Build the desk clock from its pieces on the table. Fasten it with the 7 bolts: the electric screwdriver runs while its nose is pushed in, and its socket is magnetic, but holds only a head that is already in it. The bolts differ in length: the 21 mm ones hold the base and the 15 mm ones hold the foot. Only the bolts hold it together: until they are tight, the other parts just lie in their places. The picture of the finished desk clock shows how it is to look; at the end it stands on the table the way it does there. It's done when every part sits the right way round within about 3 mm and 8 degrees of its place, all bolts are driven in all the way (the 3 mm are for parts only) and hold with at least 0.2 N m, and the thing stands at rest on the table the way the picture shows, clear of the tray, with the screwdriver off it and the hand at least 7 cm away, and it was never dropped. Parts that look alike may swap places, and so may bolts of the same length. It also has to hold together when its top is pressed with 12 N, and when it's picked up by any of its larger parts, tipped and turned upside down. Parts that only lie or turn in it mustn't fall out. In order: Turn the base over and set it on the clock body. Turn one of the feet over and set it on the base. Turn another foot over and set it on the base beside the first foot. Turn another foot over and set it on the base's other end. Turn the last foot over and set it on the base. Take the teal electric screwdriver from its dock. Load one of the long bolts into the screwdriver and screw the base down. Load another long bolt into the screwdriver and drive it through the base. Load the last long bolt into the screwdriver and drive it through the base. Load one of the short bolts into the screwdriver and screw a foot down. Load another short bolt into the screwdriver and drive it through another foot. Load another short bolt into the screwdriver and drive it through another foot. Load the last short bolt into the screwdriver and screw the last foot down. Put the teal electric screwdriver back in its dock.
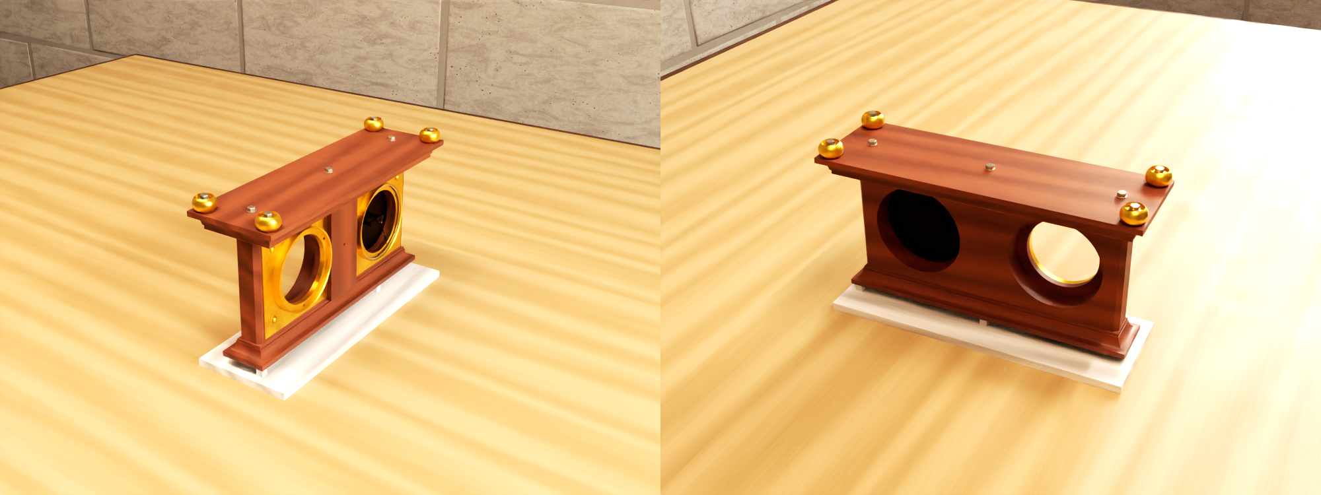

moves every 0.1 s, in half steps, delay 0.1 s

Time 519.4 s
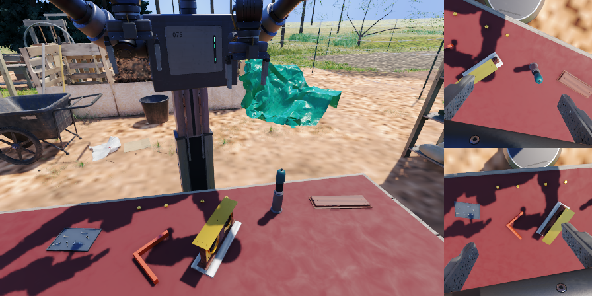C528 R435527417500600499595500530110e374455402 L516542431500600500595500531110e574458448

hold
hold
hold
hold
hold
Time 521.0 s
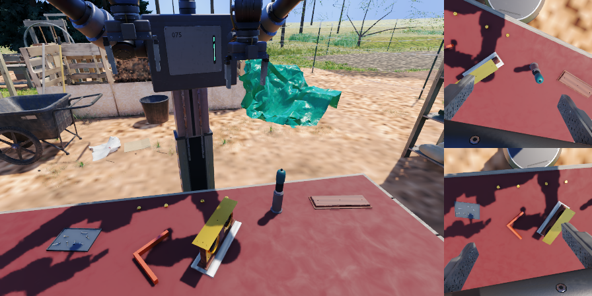C528 R434527417500600499595500530110e374455402 L516542431500600500595500530110e574458448

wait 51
L504502500500498500500
L516512501500488500500e510496511
L535524500500476500500e523498519
L561542500500456500500
L581556498500436500500
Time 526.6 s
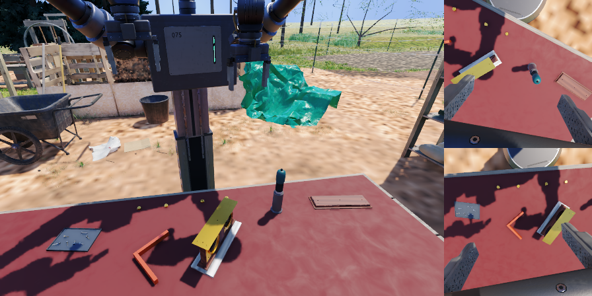C528 R434527417500600500595500530110e374455402 L520545431500600500591500540110e578459451

L593568498500418500500e572554521
L595570498500408500500
L590566499498404499500e560544532
L583560499498400499500e551532536
L575554499498400499500
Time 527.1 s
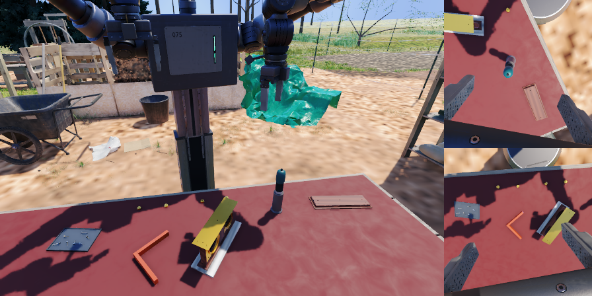C528 R435527417500600500595500530110e374455402 L542562430500600500541500591110e594471457

L574552498500400500500
L575554499500398500500e546546533
L577554498498400499500
L574552498498400499500
L571550499498400499500
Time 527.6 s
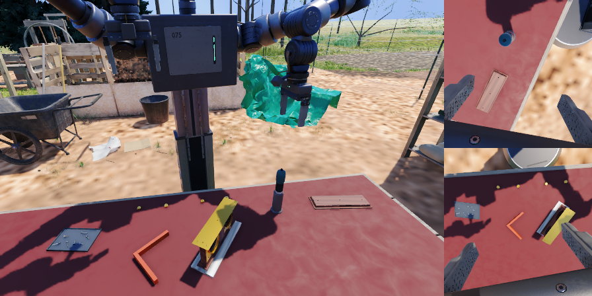C528 R434527417500600499595500530110e374455402 L561575430500600500458501591110e605482465

L568548500500398500500
L567550499500400500500
L568550497500400500500
L569552495498400499500
L572552497499398497500
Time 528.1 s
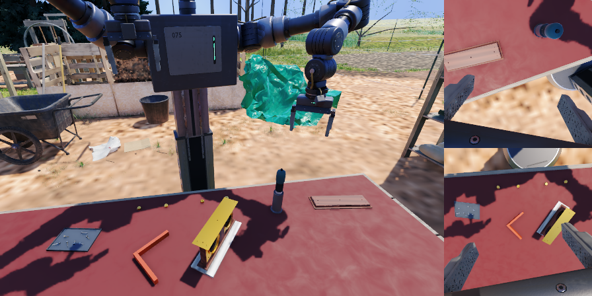C528 R434527417500600499595500530110e374455402 L578587429500600500404500528110e612494473

L571554499501400498500
L573554500500400500500e514536523
L574556498498400499500
L579558497498398499500
L584562497498400499500
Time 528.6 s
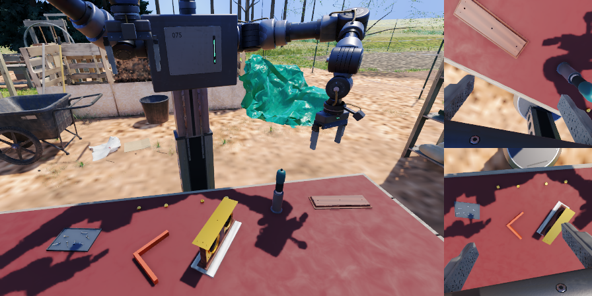C528 R434527417500600499595500530110e374455402 L596601429500600501416501445110e616504479

L589566496500400500500
L588570495500406500500
L582574496499414497500e495546492
L569574498499428497500
L548564502498446499500
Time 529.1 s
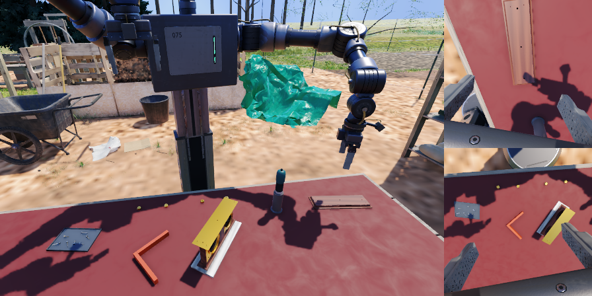C528 R435527417500600499595500530110e374454402 L616618429500600501480501402110e616515478

L526550500498468499500
L510530499498486499500
L502516497
hold
L498500499500500500500
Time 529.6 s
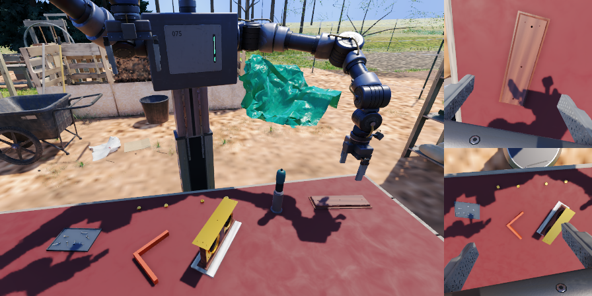C528 R434527417500600499595500530110e374455402 L622627429500600501501501400110e615521477

L500500500
hold
hold
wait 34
L500506500500500500486
L499520497
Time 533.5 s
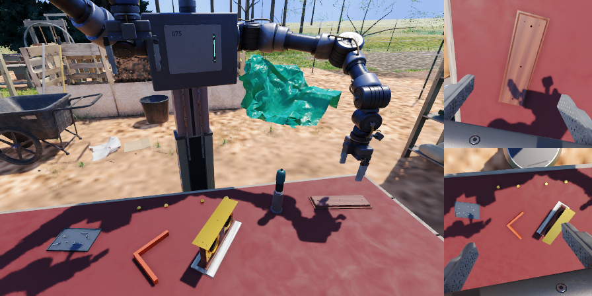C528 R434527417500600499595500530110e374455402 L622627428500600501501501400110e614521477

L498542496
L497564493
L498578492
L498584492
L499584494498502499500
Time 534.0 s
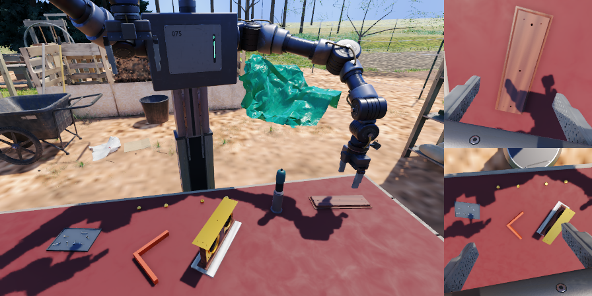C528 R434527417500600499595500530110e374455402 L621640427500600501501501400096e609532471

L499582497
L498574499
L498558499
L498540499
L500522500
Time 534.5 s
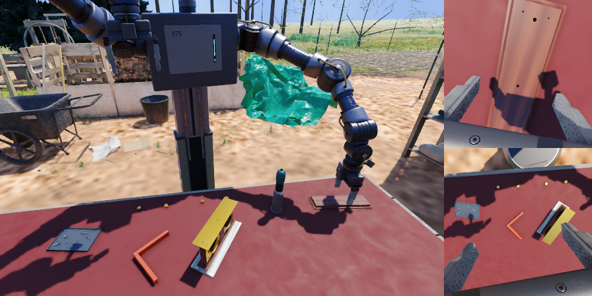C528 R434527417500600499595500530110e374455402 L621658426500600501500501400096e601545466

L500510500
hold
hold
hold
hold
hold
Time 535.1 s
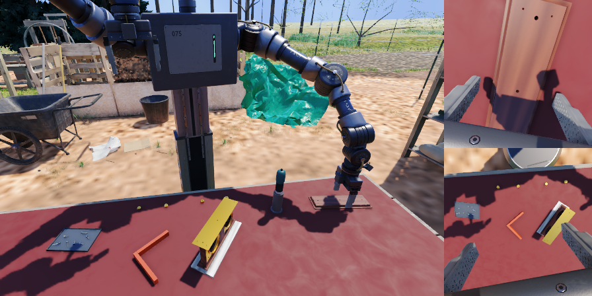C528 R434527417500600499595500530110e374455402 L621660426500600500500500400096e601546466

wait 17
L500506500
L502510501
L502512501
L502512501
L500512500
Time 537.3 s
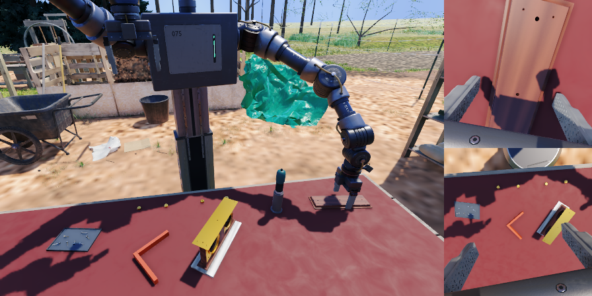C528 R434527417500600499595500530110e374455402 L621662427500600500500500400096e599548465

L500512500
L500512500
L500512500
L500510500
L500508500
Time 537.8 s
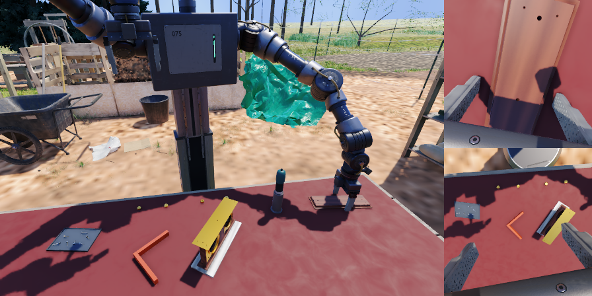C528 R434527417500600499595500530110e374455402 L621665427500600500500500400096e596551464

L500506500
L500506500
L501506498
L500508500
L500500500
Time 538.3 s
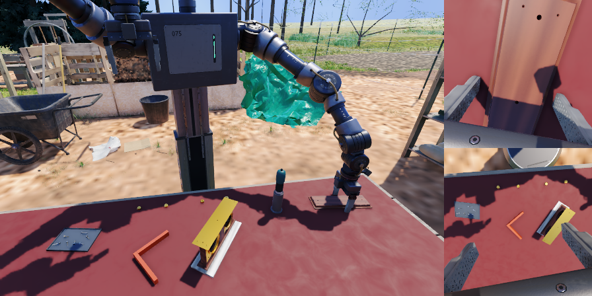C528 R434527417500600499595500530110e374455402 L621666426500600500500500400096e595553463

hold
hold
hold
hold
hold
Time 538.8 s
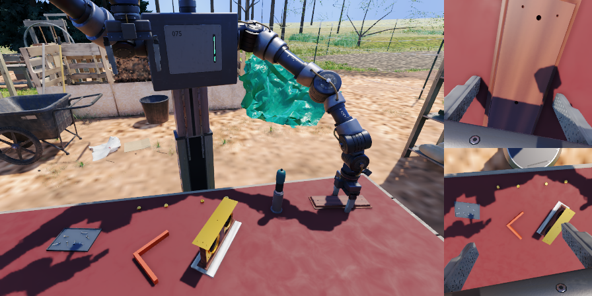C528 R434527417500600499595500530110e374455402 L621666426500600500500500400096e595552463

hold
hold
L500500500500500500460
L500500500501500498460
L500500500501500498460
L500500500500500500460
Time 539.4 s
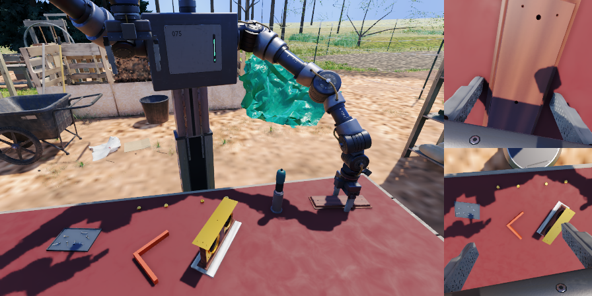C528 R434527417500600499595500530110e374455402 L621666426501600501500501400074e595552463

L502502501500500500460
L500502500500500500490
L500502500500500500490
L500502500500500500490
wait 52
R503502499500500500494 L500500500
R511514493500504496500e497504498 L500498500
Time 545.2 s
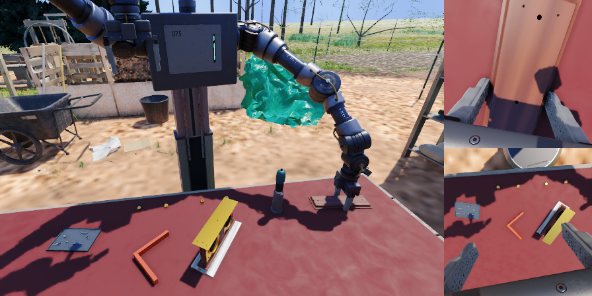C528 R434527417500600499595500530110e374455402 L621666426500600500500500400073e595553463

R521530485500510488500e490510496 L500492500
R536552475503520476500e476524493 L501486498
R546570467505528465500 L501478498
R555580461509538454500e453590466 L500476500
R559580457514542447500 L497474501
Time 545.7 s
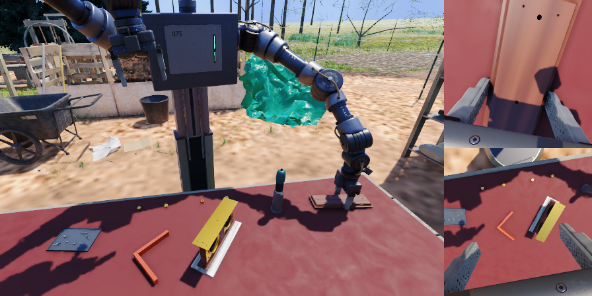C528 R442538412517599501597483516104e369465397 L621663426501600501500501400073e598549464

R562576456519546442500 L496472500499500502500
R564576457524546437500 L492464498500502504500
R563574459531546434500 L480446495499502509500
R563572459536546433500e421660522 L465426488499504516500
R562570456544544433500 L452408482498506522500e536436515
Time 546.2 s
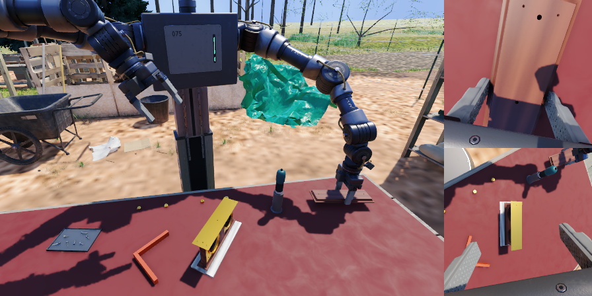C528 R458557402562578505576441474104e352500395 L619654425497600500499500400073e605540468

R559568457546538432500 L443402482499508528500
R558566456547532435500 L437398480497510531500
R555570456549526436500 L433402480498510534500
R557566457548520440500 L432400477497510536500
R558564458545514446500 L431400474496510537500
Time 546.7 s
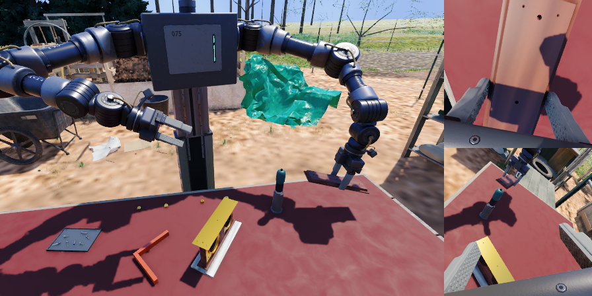C528 R473574391594534506528433432104e350533400 L605631421474597499492497400073e611526471

R562560463540510454500 L429402475495512539500
R567552471533506462500 L424404474494512541500
R564534483521504473500 L416412472493512542500
R554514493511502486500 L411420469490510543500
R534502498 L401432467490510543500e494500487
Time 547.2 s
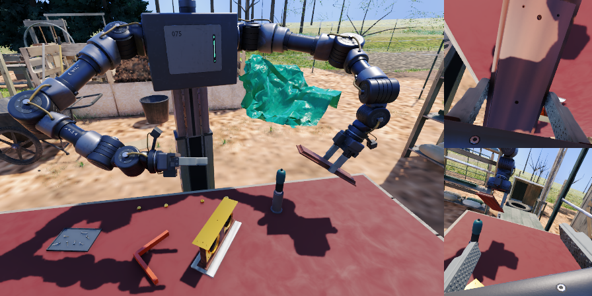C528 R488586385600502505505449414104e365555400 L586608414445583498485488402073e612520471

R519500500 L391444463489510545500
L386460460487510544500
L382472458487508544500
L384484457488506542500
L388490457488506542500
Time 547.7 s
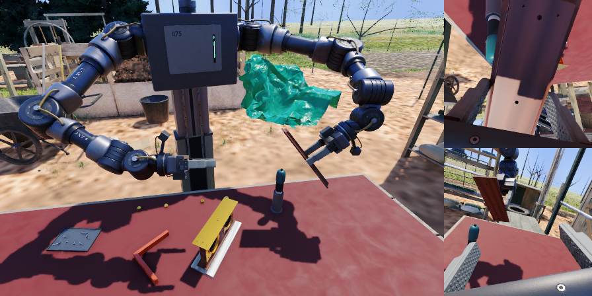C528 R491586384600501505504450414104e367556400 L560598405419558496485473405073e607528465

L386492456487506541500
L388492457488504539500
L385492455486502538500
L385494458487502537500
L387494459489502533500
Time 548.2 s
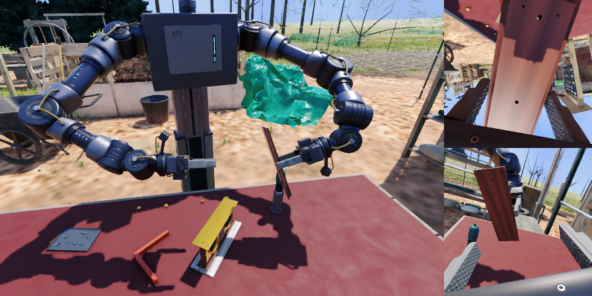C528 R491586384600501505504450414104e368556400 L533596394404529496492459409073e596543457

L389494460490502531500
L394492458490500527500
L399492462490498524500
L417492468494498517500
L437496476495500511500
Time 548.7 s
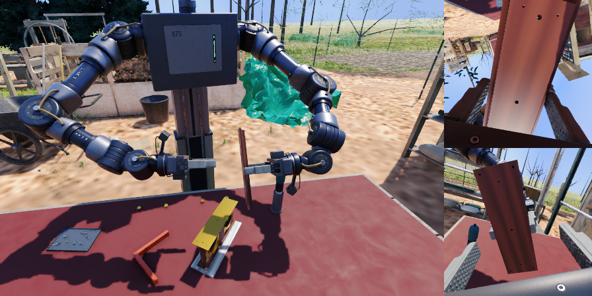C528 R491586384600501505504450414104e368556400 L507594384400505496501451413073e579555448

L464496482498500508500
L484498492
L495498497
hold
L500500500
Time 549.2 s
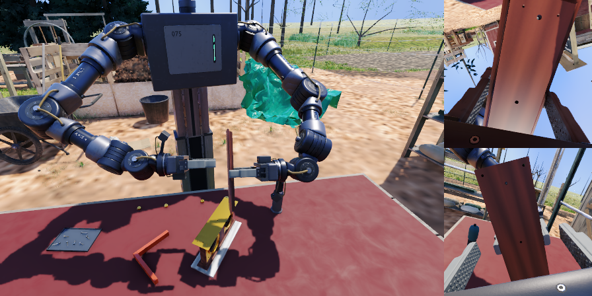C528 R491586384600501505504450414104e367556400 L500593381400500495504450413073e574556446

hold
hold
hold
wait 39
R502498501
R509500501
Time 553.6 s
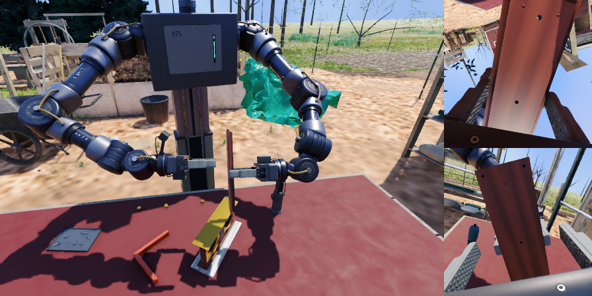C528 R491586384600501505504450414104e368556400 L500593381400501495504450414073e574556446

R516500501
R528502501
R534500502
R535500500
R532500501
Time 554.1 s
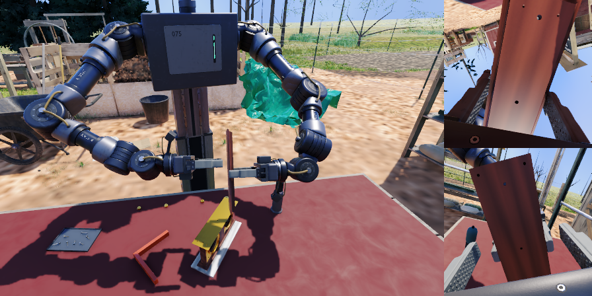C528 R497586385600500505504450414104e373557399 L500593381400501495504450413073e574556446

R525500501
R518498504
R511498502
R508500502
R504500500
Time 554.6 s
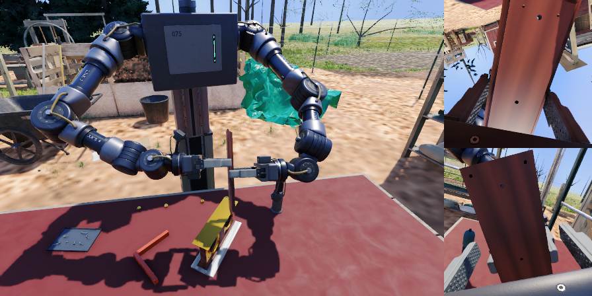C528 R502586385600500505504450414104e376558398 L500593381400501495504450414073e574556446

hold
R500500500500500500460
R499500502500500500460
R499500502500500500460
hold
R500500500500500500460
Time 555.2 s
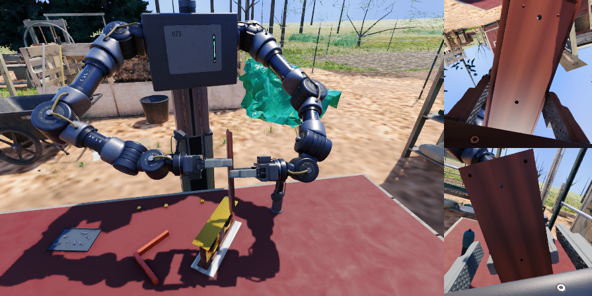C528 R502586385600500505504450414082e377558398 L500593381400501495504450414073e574556446

R500500500500500500460
R500498500500500500490
R500498500500500500490
R500498500500500500490
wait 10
L499500502498500499523
hold
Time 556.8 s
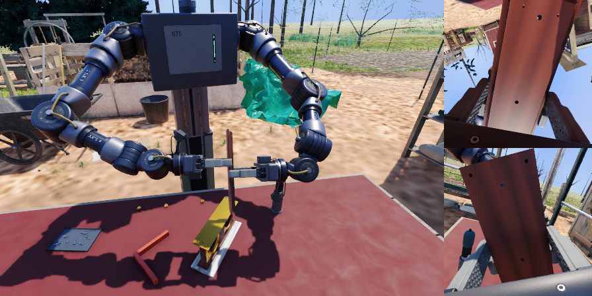C528 R502586385600501505505450414073e377558398 L500593381400500495504450413073e574556446

hold
L502500501500500500500
hold
hold
hold
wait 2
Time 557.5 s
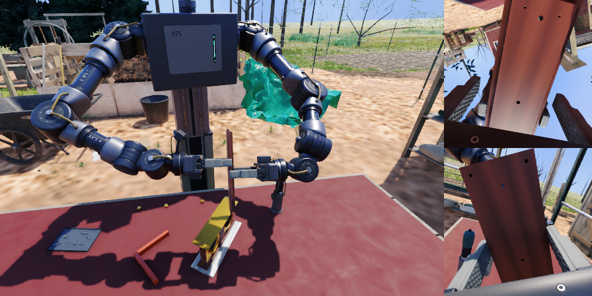C528 R502586385600501505505450413073e377558398 L500593381400501495504450414096e575556446

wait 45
R496500500 L504498500
R491500499 L512498500
R486500501 L522498499
R483500501 L526500500
R479500499 L528500501
R477500500 L529500502
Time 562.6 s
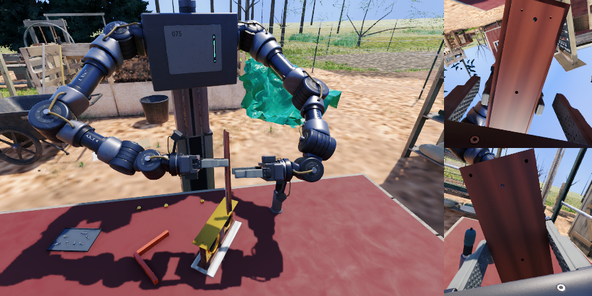C528 R499587385600501505505450413073e374558398 L505593381400501495504450414096e576555446

R477504500497500505500 L531498503
R475516503493500515500 L534490502500496500460
R472540507485498536500e480448479 L535468500498490499460
R469562512479496557500 L531448510497482498460
R471572513472492572500 L522440537495476497460
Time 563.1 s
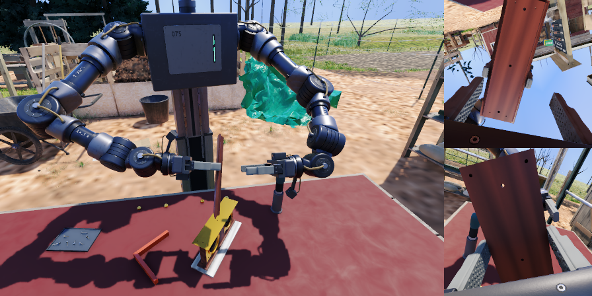C528 R492594385597522505517445418073e369549395 L513588381401501489509449415073e584554452

R472576515471488581500 L514450565494470494471e587540638
R471576517471484585500 L510468586493464493500
R467576515472480588500 L510484595493460493500
R466576514475476590500 L509502600493458493500
R463574510477474591500 L509514597493460493500
